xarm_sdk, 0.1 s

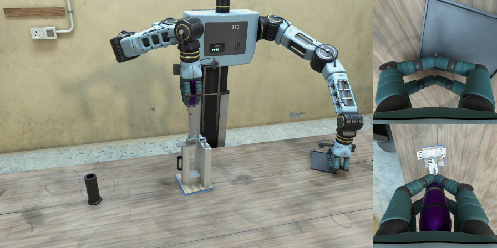R 490 -244 350, -1 4 -100, 100 -1 -1, 0, tips 20 -7 130, 19 5 131, -19 8 129, -19 -8 129. L 530 356 4, -1 -2 -100, -94 35 0, 0, tips 19 5 108, 19 -5 108, -19 -6 109, -19 6 109. Base. Camera 1326 -447 709, -87 19 -46, 22 98 0
right.set_servo_cartesian([490.0, -244.4, 350.5, -179.6, -2.1, 89.6])
right.set_gripper_position(0)
right.move_thumb(20.1, -6.8, 129.5)
right.move_index(18.6, 5.5, 131.0)
right.move_middle(-18.6, 7.6, 128.6)
right.move_ring(-18.6, -8.3, 129.2)
left.set_servo_cartesian([530.4, 355.8, 4.2, 179.9, -1.3, -110.2])
left.set_gripper_position(0)
left.move_thumb(18.6, 5.0, 107.8)
left.move_index(18.6, -5.2, 107.7)
left.move_middle(-18.6, -5.7, 108.9)
left.move_ring(-18.6, 6.3, 108.8)
base.move(0.0, 0.0, 0.0)

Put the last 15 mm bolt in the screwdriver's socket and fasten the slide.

right.set_servo_cartesian([489.3, -244.4, 351.6, -179.7, -2.1, 89.6])
right.move_thumb(18.8, 1.4, 125.9)
right.move_index(18.6, -10.2, 122.6)
right.move_middle(-18.6, -2.4, 124.5)
right.move_ring(-18.6, 3.0, 124.2)
left.set_servo_cartesian([529.6, 355.9, 9.7, 179.8, -1.3, -110.3])
left.move_thumb(18.6, 3.4, 106.9)
left.move_index(18.6, -1.7, 105.7)
left.move_middle(-18.6, -0.2, 105.4)
left.move_ring(-18.6, 0.8, 105.3)
